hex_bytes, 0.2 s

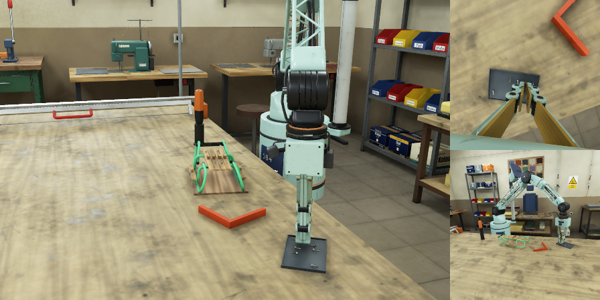R 192 511 987, 4 100 0, 23 -1 97, 6. Base. Camera 547, 0 30 95, 100 -1 0

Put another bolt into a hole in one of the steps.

8F980D6837EE7307E9FFF800800800
